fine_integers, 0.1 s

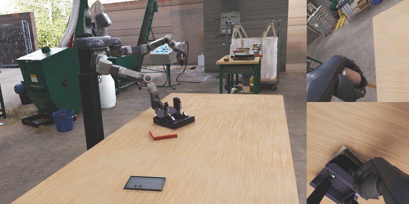R 609 -503 83, 79 -48 -37, -35 15 -93, 0, tips 16 43 122, 23 56 125, 6 55 125, -10 43 56, -22 42 51. L 653 309 301, 0 0 -100, -96 -30 0, 27, tips 14 -24 124, 23 -66 126, 6 -66 126, -10 -43 56, -22 -42 51. Base. Camera 935 -2326 580, -20 95 -23, 98 19 -6
60875,-50302,8296,-11513,19273,-13399,0,1631,4338,12246,2288,5605,12517,621,5493,12460,-988,4257,5586,-2195,4179,5096,65325,30888,30078,-25258,18632,59,2730,1413,-2357,12427,2326,-6595,12562,628,-6579,12555,-988,-4268,5620,-2168,-4168,5072,0,0,0

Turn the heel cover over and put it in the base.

60756,-50350,7910,-11502,19262,-13413,21,1582,5424,11790,2198,5038,12368,588,5018,12246,-1005,4201,5624,-2151,4151,5147,65299,30892,30196,-25262,18635,44,1244,1557,-4552,11830,2227,-5567,12257,608,-5668,12231,-995,-4281,5601,-2123,-4143,5091,-23,-10,-3
